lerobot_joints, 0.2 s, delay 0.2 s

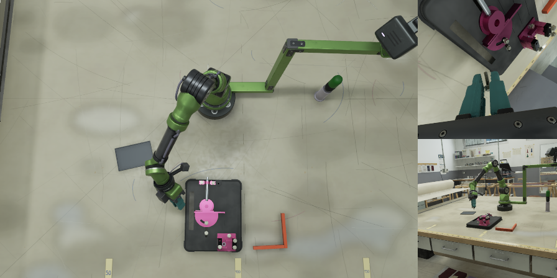R joints 25 19 -8 114 44 49 -53, 430 -134 132, 53 29 -80, 41 74 54, 14. Camera 417 -34 1364, -18 1 -98, 0 100 1
{"j1.pos": 25.3, "j2.pos": 19.3, "j3.pos": -7.8, "j4.pos": 114.4, "j5.pos": 44.4, "j6.pos": 49.1, "j7.pos": -52.9, "grip.pos": 14}

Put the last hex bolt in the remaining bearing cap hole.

{"j1.pos": 21.4, "j2.pos": 23.9, "j3.pos": -0.3, "j4.pos": 106.3, "j5.pos": 39.3, "j6.pos": 46.9, "j7.pos": -70.6, "grip.pos": 0}
